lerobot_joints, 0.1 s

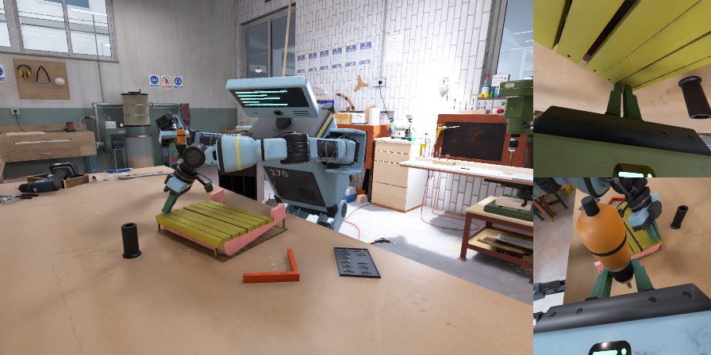R joints 129 73 -72 112 -52 62 -36, 507 -236 986, 25 78 -57, 95 -30 1, 35. L joints 134 -2 -101 53 -73 55 171, 681 -109 839, 27 -44 -86, 87 49 2, 6. Torso joints 253. Base. Camera 1240 719 1153, -78 -59 -22, -60 80 0
{"right_j1.pos": 128.6, "right_j2.pos": 73.0, "right_j3.pos": -72.0, "right_j4.pos": 111.5, "right_j5.pos": -51.7, "right_j6.pos": 61.7, "right_j7.pos": -35.7, "right_grip.pos": 32, "left_j1.pos": 134.3, "left_j2.pos": -1.7, "left_j3.pos": -100.6, "left_j4.pos": 53.0, "left_j5.pos": -73.5, "left_j6.pos": 55.2, "left_j7.pos": 171.4, "left_grip.pos": 6, "t1.pos": 253.1, "forward.pos": 0.0, "left.pos": 0.0, "turn_left.pos": 0.0}

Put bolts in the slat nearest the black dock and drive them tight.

{"right_j1.pos": 128.6, "right_j2.pos": 73.0, "right_j3.pos": -71.9, "right_j4.pos": 111.5, "right_j5.pos": -51.6, "right_j6.pos": 61.7, "right_j7.pos": -35.7, "right_grip.pos": 0, "left_j1.pos": 134.3, "left_j2.pos": -1.5, "left_j3.pos": -100.6, "left_j4.pos": 53.1, "left_j5.pos": -73.5, "left_j6.pos": 55.2, "left_j7.pos": 171.4, "left_grip.pos": 19, "t1.pos": 253.1, "forward.pos": 0.0, "left.pos": 0.0, "turn_left.pos": 0.0}
